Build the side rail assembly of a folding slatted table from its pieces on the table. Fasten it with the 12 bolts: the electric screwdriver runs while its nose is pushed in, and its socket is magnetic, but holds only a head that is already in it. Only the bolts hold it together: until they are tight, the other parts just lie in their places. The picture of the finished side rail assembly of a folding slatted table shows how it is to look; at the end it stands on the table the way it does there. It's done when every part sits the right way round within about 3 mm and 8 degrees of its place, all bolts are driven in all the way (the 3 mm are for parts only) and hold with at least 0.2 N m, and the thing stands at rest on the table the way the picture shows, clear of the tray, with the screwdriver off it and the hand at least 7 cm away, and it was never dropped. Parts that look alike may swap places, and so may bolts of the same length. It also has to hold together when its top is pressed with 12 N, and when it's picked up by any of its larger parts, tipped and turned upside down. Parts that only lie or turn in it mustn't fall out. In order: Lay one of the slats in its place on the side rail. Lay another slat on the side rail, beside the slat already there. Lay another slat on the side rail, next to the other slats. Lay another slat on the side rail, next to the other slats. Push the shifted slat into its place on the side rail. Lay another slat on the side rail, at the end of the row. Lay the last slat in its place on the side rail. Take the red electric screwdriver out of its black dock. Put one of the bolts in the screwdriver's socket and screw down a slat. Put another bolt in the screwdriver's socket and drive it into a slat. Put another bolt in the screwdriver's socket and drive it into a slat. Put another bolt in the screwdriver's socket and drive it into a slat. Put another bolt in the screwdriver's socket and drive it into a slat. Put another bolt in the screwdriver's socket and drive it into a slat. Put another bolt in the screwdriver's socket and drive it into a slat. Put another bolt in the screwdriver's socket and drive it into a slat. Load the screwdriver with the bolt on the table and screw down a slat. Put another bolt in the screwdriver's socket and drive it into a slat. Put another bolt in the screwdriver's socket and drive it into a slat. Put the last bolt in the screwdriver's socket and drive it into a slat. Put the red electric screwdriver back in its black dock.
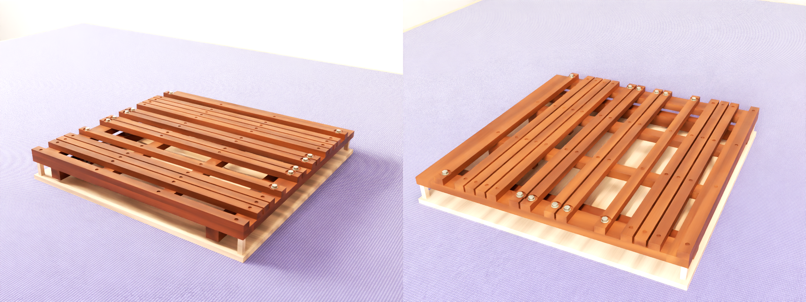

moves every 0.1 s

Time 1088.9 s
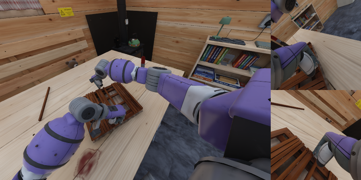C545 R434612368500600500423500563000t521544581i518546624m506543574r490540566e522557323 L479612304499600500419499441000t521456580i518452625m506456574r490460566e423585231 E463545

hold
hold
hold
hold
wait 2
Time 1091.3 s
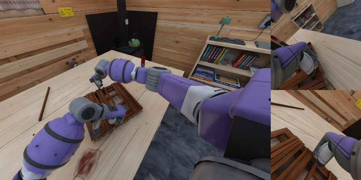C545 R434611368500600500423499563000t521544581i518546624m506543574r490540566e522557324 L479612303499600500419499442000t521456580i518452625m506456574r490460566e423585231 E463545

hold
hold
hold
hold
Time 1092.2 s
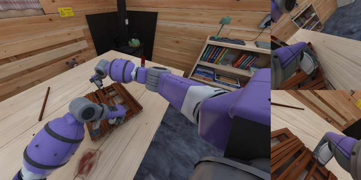C545 R434611368500600500423500563000t521544581i518546624m506543574r490540566e522557324 L479612304499600500419499441000t521456580i518452625m506456574r490460566e423585231 E463545

hold
hold
hold
hold
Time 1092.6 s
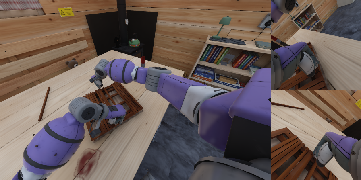C545 R434611368500600500423500563000t521544581i518546624m506543574r490540566e522557323 L479612304499600500419499441000t521456580i518452625m506456574r490460566e423585231 E463545

hold
hold
hold
hold
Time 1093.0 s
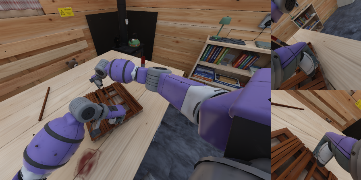C545 R434611368500600500423500563000t521544581i518546624m506543574r490540566e522557324 L479612304499600500419499441000t521456580i518452625m506456574r490460566e423585231 E463545

hold
hold
hold
hold
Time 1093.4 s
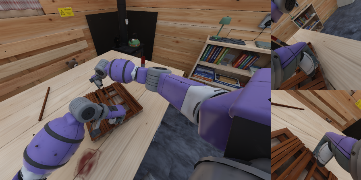C545 R434611368500600500423500563000t521544581i518546624m506543574r490540566e522557324 L479612303499600500419499441000t521456580i518452625m506456574r490460566e423585231 E463545

hold
hold
hold
hold
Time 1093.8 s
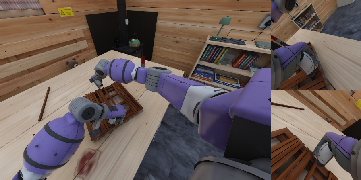C545 R434611368500600500423500563000t521544581i518546624m506543574r490540566e522557324 L479612304499600500419499441000t521456580i518452625m506456574r490460566e423585231 E463545

hold
hold
hold
hold
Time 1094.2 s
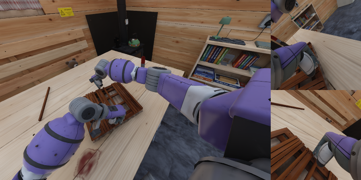C545 R434611368500600500423500563000t521544581i518546624m506543574r490540566e521557323 L479612304499600500419499441000t521456580i518452625m506456574r490460566e423585231 E463545

hold
hold
hold
hold
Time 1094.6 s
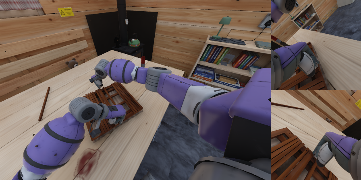C545 R434611368500600500423499563000t521544581i518546624m506543574r490540566e522557324 L479612304499600500419499441000t521456580i518452625m506456574r490460566e423585231 E463545

hold
hold
hold
hold
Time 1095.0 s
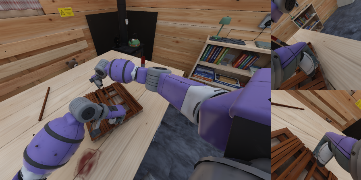C545 R434611368500600500423500563000t521544581i518546624m506543574r490540566e521557324 L479612304499600500419499441000t521456580i518452625m506456574r490460566e423585231 E463545

hold
hold
hold
hold
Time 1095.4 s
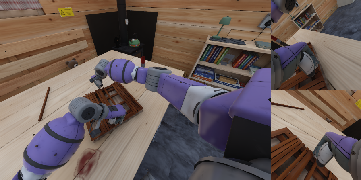C545 R434611368500600500423500563000t521544581i518546624m506543574r490540566e522557324 L479612304499600500419499441000t521456580i518452625m506456574r490460566e423585231 E463545

hold
hold
hold
hold
hold
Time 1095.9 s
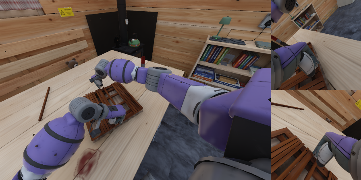C545 R434611368500600501423499563000t521544581i518546624m506543574r490540566e522557324 L479612304499600500419499441000t521456580i518452625m506456574r490460566e423585231 E463545

hold
hold
hold
hold
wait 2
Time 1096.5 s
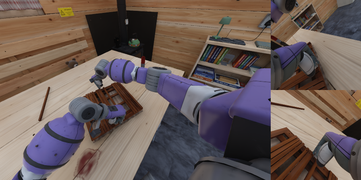C545 R434612368500600500423500563000t521544581i518546624m506543574r490540566e521557323 L479612304499600500419499441000t521456580i518452625m506456574r490460566e423585231 E463545

hold
hold
hold
hold
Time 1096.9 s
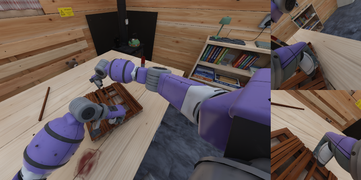C545 R434611368500600500423500563000t521544581i518546624m506543574r490540566e522557324 L479612304499600500419499441000t521456580i518452625m506456574r490460566e423585231 E463545

hold
hold
hold
hold
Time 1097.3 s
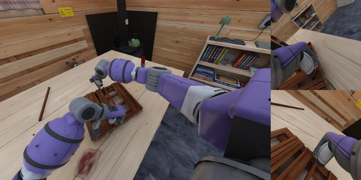C545 R434612368500600500423500563000t521544581i518546624m506543574r490540566e522557323 L479612304499600500419499441000t521456580i518452625m506456574r490460566e423585231 E463545

hold
hold
hold
hold
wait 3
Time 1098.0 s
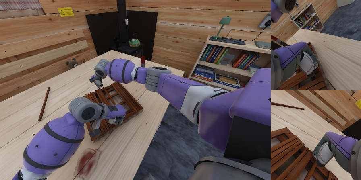C545 R434612368500600500423500563000t521544581i518546624m506543574r490540566e521557324 L479612304499600500419499441000t521456580i518452625m506456574r490460566e423585231 E463545

hold
hold
hold
hold
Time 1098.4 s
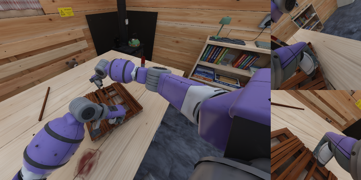C545 R434611368500600500423500563000t521544581i518546624m506543574r490540566e522557324 L479612304499600500419499441000t521456580i518452625m506456574r490460566e423585231 E463545

hold
hold
hold
hold
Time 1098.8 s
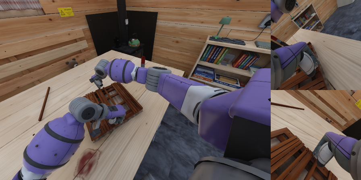C545 R434611368500600501423499563000t521544581i518546624m506543574r490540566e522557324 L479612303499600500419499441000t521456580i518452625m506456574r490460566e423585231 E463545

hold
hold
hold
hold
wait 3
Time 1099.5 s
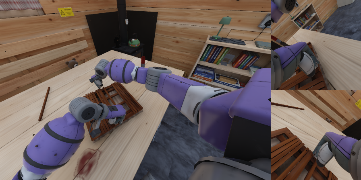C545 R434612368500600500423500563000t521544581i518546624m506543574r490540566e522557323 L479612304499600500419499441000t521456580i518452625m506456574r490460566e423585231 E463545

hold
hold
hold
hold
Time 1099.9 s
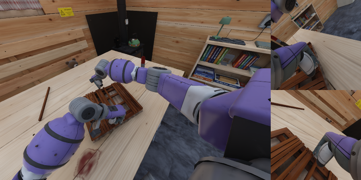C545 R434611368500600500423500563000t521544581i518546624m506543574r490540566e521557324 L479612304499600500419499441000t521456580i518452625m506456574r490460566e423585231 E463545

hold
hold
hold
hold
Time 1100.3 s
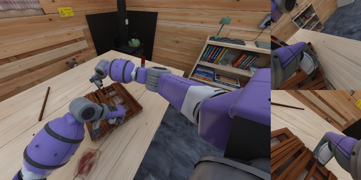C545 R434611368500600500423500563000t521544581i518546624m506543574r490540566e521557323 L479612304499600500419499441000t521456580i518452625m506456574r490460566e423585231 E463545

hold
hold
hold
hold
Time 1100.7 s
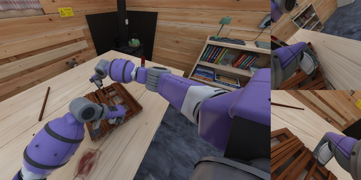C545 R434611368500600500423500563000t521544581i518546624m506543574r490540566e521557324 L479612304499600500419499441000t521456580i518452625m506456574r490460566e423585231 E463545

hold
hold
hold
hold
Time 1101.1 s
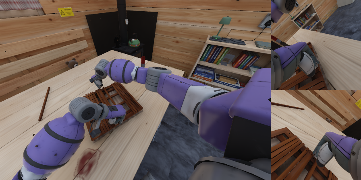C545 R434611368500600500423500563000t521544581i518546624m506543574r490540566e522557324 L479612304499600500419499441000t521456580i518452625m506456574r490460566e423585231 E463545

hold
hold
hold
hold
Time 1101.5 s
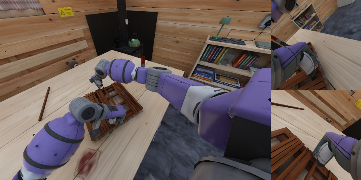C545 R434611368500600500423499563000t521544581i518546624m506543574r490540566e522557324 L479612304499600500419499441000t521456580i518452625m506456574r490460566e423585231 E463545

hold
hold
hold
hold
hold
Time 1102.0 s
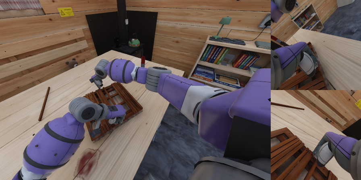C545 R434611368500600501423499563000t521544581i518546624m506543574r490540566e522557324 L479612304499600500419499441000t521456580i518452625m506456574r490460566e423585231 E463545

hold
hold
hold
hold
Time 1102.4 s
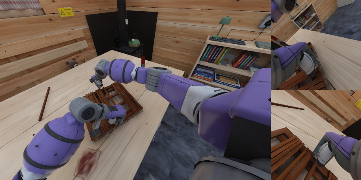C545 R434611368500600500423499563000t521544581i518546624m506543574r490540566e522557324 L479612304499600500419499441000t521456580i518452625m506456574r490460566e423585231 E463545

hold
hold
hold
hold
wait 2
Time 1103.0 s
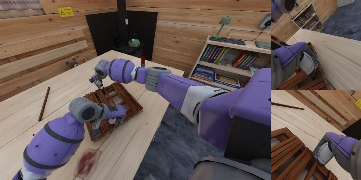C545 R434611368500600500423500563000t521544581i518546624m506543574r490540566e521557324 L479612304499600500419499441000t521456580i518452625m506456574r490460566e423585231 E463545

hold
hold
hold
hold
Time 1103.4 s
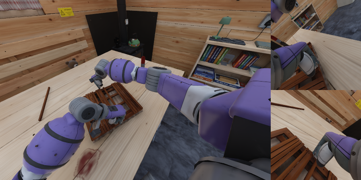C545 R434611368500600500423500563000t521544581i518546624m506543574r490540566e522557324 L479612304499600500419499441000t521456580i518452625m506456574r490460566e423585231 E463545

hold
hold
hold
hold
